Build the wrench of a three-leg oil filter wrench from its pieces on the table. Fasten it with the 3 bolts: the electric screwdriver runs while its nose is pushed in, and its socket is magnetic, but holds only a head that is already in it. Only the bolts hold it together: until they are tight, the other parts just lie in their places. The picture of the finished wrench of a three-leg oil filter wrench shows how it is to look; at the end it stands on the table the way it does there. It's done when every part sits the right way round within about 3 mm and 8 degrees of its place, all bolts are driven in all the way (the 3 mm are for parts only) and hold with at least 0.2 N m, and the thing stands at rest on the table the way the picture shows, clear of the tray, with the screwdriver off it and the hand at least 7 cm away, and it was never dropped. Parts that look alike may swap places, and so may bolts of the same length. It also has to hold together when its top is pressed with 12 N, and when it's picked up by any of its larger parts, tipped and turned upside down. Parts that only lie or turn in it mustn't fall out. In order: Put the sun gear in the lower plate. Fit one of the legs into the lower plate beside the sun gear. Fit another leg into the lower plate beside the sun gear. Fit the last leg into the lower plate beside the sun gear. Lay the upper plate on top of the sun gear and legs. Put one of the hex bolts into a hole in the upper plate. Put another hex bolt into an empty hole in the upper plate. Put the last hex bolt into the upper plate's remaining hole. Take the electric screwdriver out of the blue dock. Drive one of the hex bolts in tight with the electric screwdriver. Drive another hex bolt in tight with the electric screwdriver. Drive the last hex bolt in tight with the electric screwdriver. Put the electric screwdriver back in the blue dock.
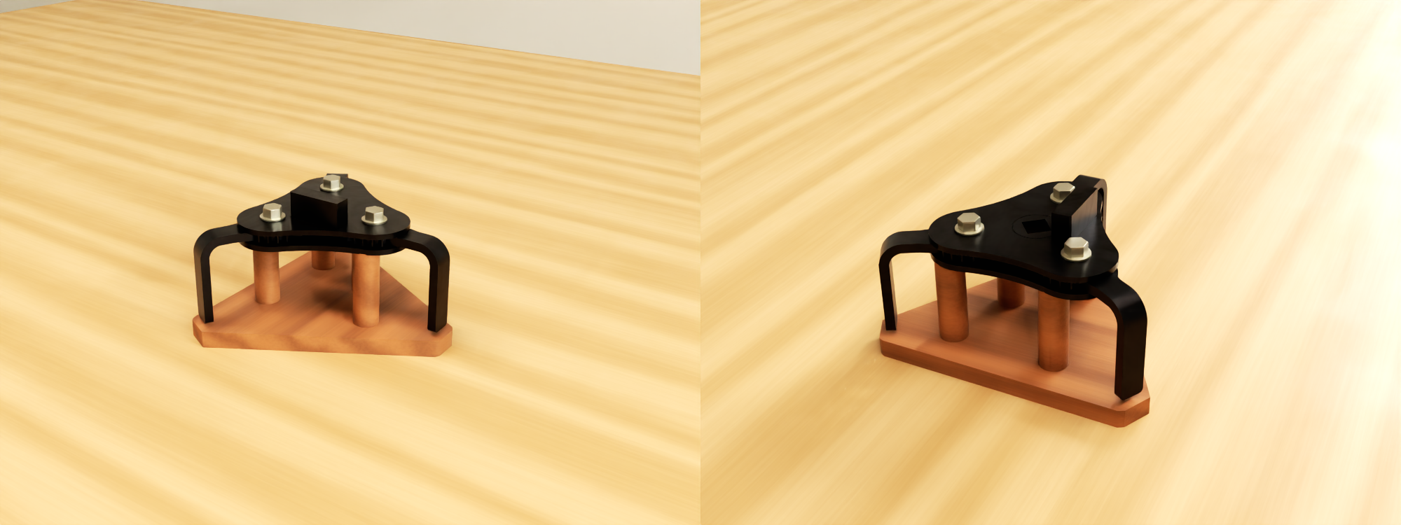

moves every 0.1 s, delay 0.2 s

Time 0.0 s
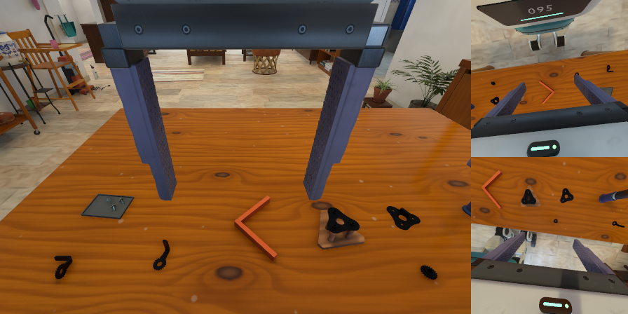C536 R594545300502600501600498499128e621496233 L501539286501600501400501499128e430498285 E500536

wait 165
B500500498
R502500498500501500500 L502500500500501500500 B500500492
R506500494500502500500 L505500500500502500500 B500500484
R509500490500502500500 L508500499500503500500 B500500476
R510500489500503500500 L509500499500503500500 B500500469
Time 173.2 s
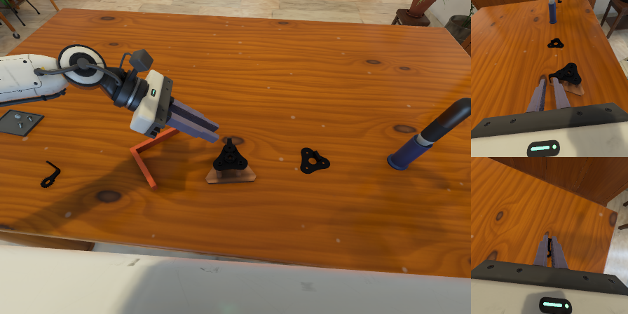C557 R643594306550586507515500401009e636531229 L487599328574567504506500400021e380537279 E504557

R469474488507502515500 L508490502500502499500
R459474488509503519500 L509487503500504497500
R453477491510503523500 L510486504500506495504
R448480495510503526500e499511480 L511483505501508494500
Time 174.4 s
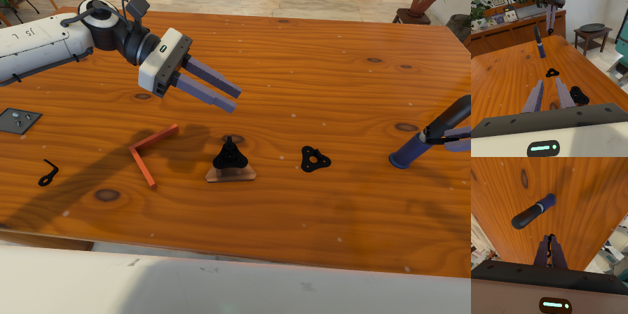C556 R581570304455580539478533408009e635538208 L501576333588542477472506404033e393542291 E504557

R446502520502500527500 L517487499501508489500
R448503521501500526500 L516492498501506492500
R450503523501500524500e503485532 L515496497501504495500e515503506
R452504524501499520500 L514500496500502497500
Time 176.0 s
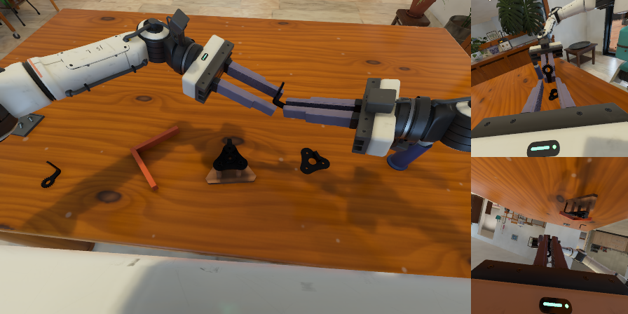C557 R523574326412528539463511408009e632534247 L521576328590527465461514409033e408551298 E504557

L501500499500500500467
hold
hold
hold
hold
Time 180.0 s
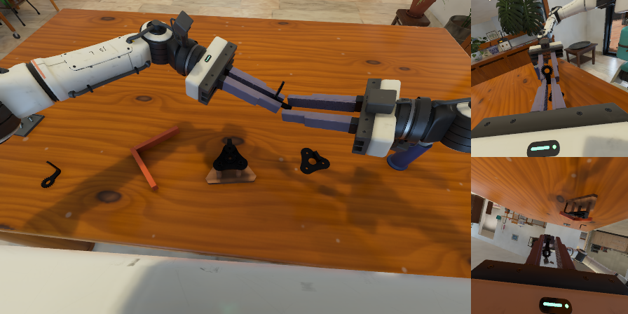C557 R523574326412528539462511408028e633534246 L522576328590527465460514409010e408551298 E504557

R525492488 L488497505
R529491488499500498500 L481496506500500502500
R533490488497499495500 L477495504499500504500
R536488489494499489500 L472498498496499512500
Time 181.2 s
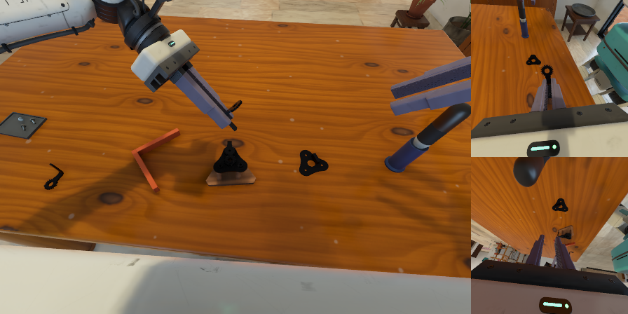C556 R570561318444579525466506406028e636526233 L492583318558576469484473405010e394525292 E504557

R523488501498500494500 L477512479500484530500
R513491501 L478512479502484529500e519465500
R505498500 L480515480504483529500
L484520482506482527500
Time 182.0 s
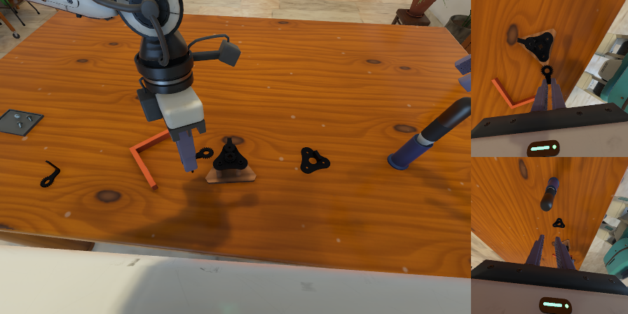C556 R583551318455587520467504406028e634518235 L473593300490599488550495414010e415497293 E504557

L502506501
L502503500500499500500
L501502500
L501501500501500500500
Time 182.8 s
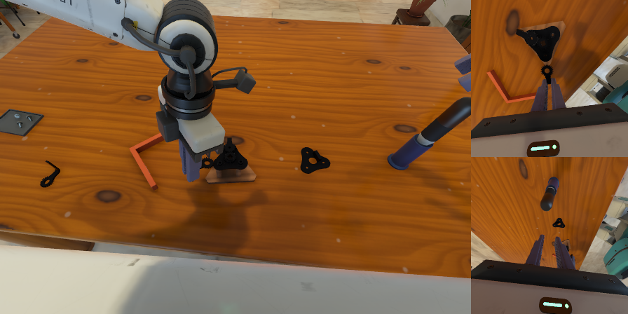C557 R583551318455587520467505406028e634518235 L474597299484598490555501416010e419498295 E504557

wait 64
L501500501
L506502504499500501500
L511504507
L512506507
L509507506
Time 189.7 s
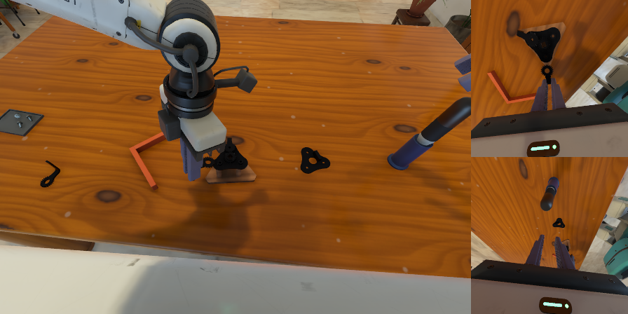C556 R583551318455587520467505406028e634518235 L475598301483598489555500416010e422499297 E504557

L506507505
L503507503
L501505500
L500503499
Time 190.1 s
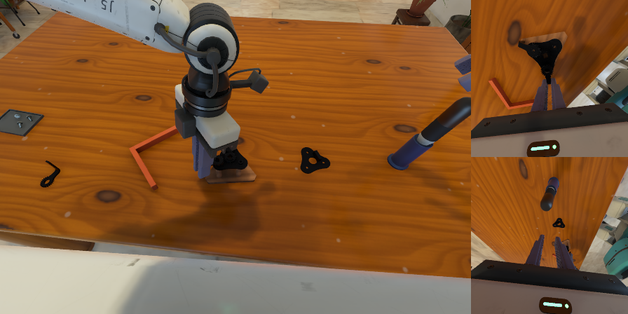C557 R583551318455587520467505406028e634518235 L479601303483598489555500416010e425501298 E504557

L500502500
hold
L500502500
hold
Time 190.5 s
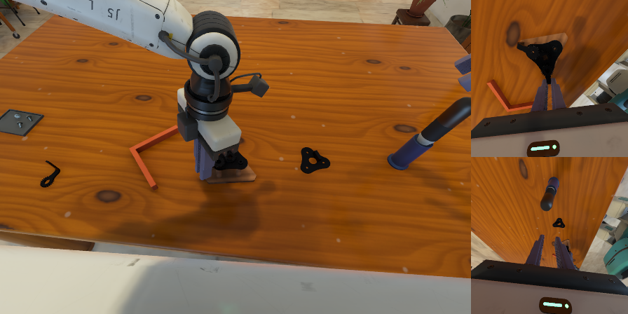C556 R583551318455587520467505406028e634518235 L479602303483598489555500416010e426502299 E504557

hold
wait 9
L500502500
L501502500
L502502500499499500500
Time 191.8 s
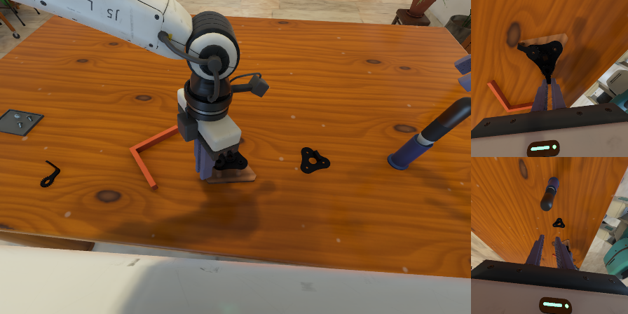C556 R583551318455587520467505406028e634518235 L479602303483598490555501416010e426502299 E504557

L502502500499497500500
L501502501500499500500e504498500
L501501503501503499500
L502501503501503499500
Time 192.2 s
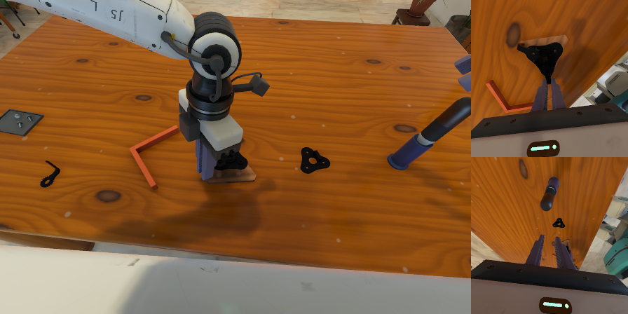C556 R583551318455587520467505406028e634518235 L480603303484598489556500417010e426502299 E504557

L502501501501500498500
L502502500502499497500
L501502500502499497500
L500502500502499496500
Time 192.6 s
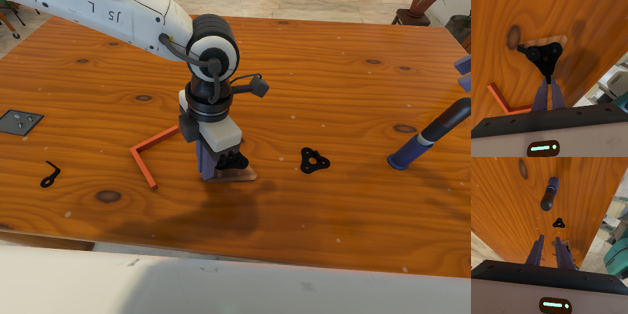C556 R583551318455587520467505406028e634518235 L480604304486599491555500416010e425502298 E504557

L499502500503500495500
L498502499503500496500
L499502499503500496500
L500503499503499496500
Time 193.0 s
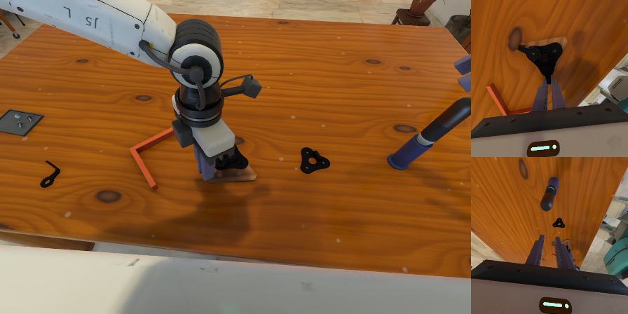C557 R583551318455587520467505406028e634518235 L480605304493600496555500417010e420501297 E504557

L501502499502498496500
L501502499501500497500
L501502501501503499500
L500502501
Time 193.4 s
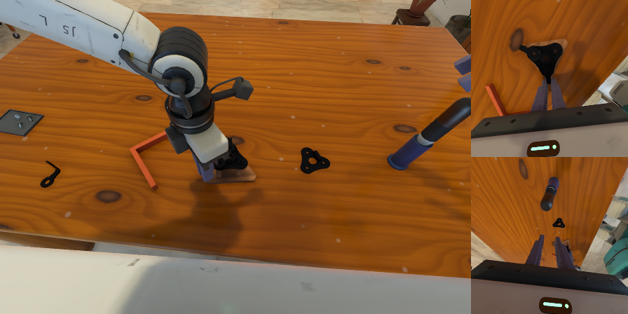C557 R583551318455587520467505406028e634518235 L481606304499600499556500417010e417501296 E504557

L501501500500500500500
L501501499500498500500
hold
hold
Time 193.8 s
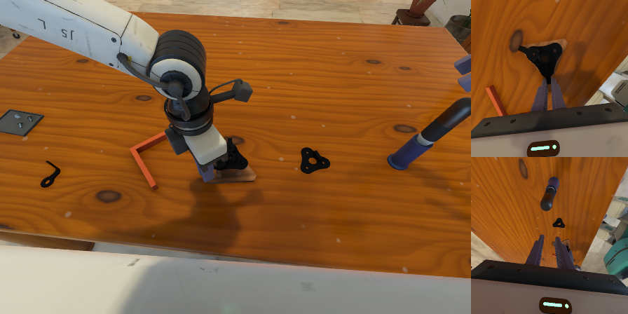C556 R583551318455587520467505406028e634518235 L481606304499600500556501417010e417501296 E504557

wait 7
L500501500
L500501500499501500514
L500501500499501500512
hold
hold
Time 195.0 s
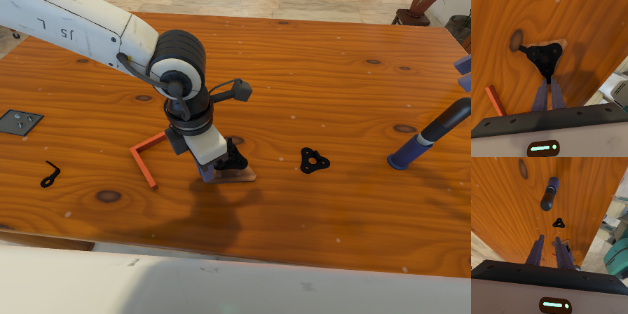C556 R583551318455587520467505406028e634518235 L481606304499600500555500417010e417501296 E504557

hold
hold
hold
hold
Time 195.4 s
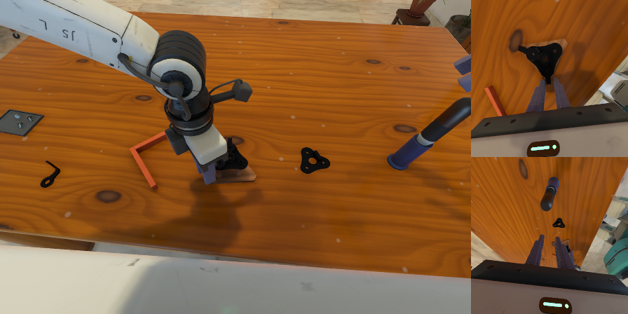C557 R583551318455587520467505406028e634518235 L481606304499600499555500417022e417502296 E504557

hold
L500495500
L500488500500500500506
L500481500
L500475500
L500476500
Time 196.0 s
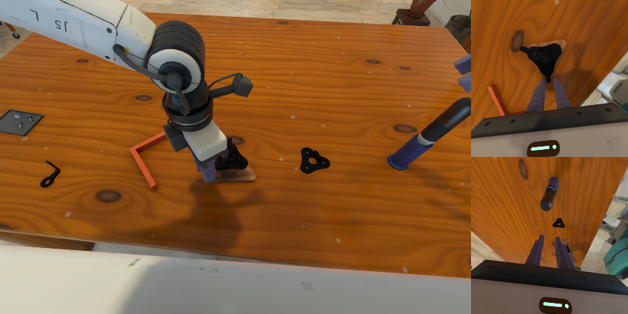C557 R583551318455587520467505406028e634518235 L481602304499600499555500417022e416499295 E504557

L500482500
L500490500
hold
hold
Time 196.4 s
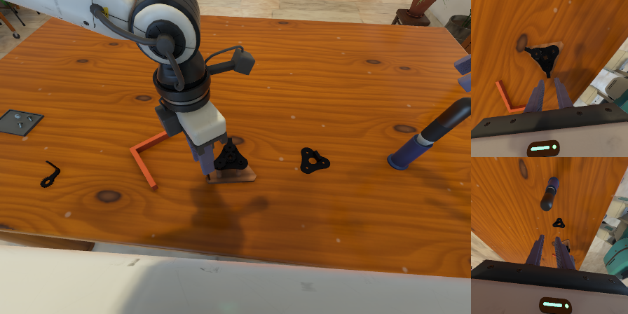C556 R583551318455587520467505406028e634518235 L481593304499600499555500417028e414496292 E504557

L500500500
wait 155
L499497500
L494490501500502499500
L485484503500505498505
L471483505499508496500e461502481
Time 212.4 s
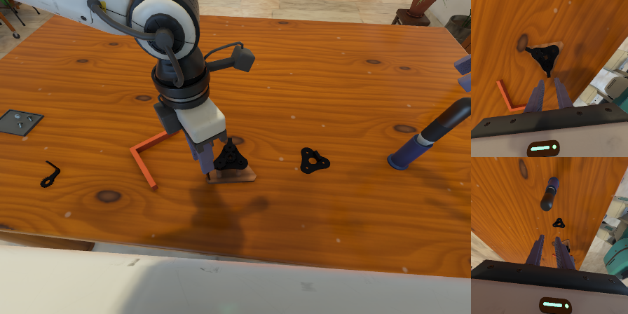C557 R583551318455587520467505406028e634518235 L480592304499600499555500416028e412496291 E504557

L460485506498511494500
L454490504497513494500
L453495504498513494500
L453497505499513493500
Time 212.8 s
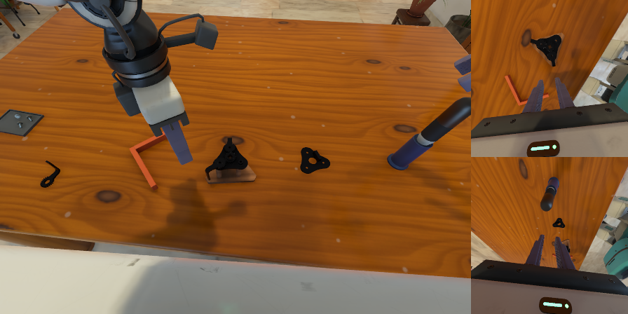C556 R583551318455587520467505406028e634518235 L466585306507600497542495410033e391500281 E504557

L452499505499513493503e463524466
L452501506499513494500
L453502506499514494500
L452503505500514493500
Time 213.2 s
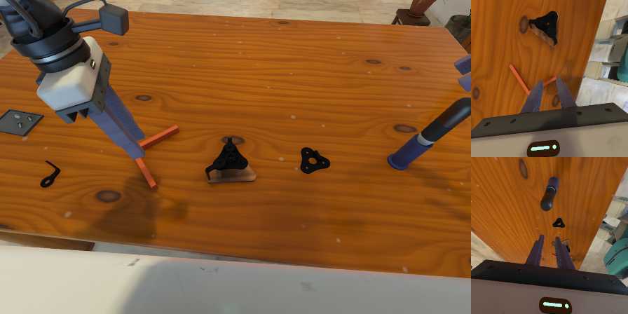C556 R583551318455587520467505406028e634518235 L445584308517598493522489403036e374512265 E504557

L452503505500513493500
L452505505500513493500
L452506506501513493500
L451507506502513492500
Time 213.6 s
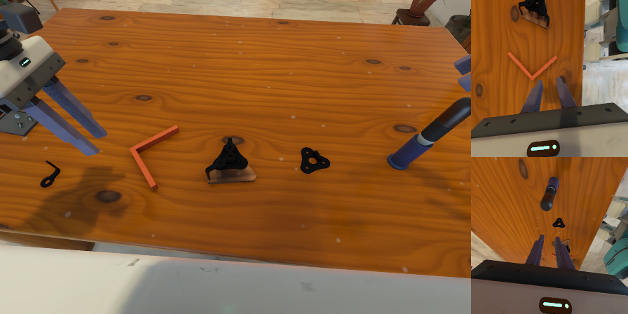C556 R583551318455587520467505406028e634518235 L424586311527596489501488401036e366522254 E504557

L451509506502513492500
L452512505502513492500
L454515504502513492500e501500503
L458519503503513492500
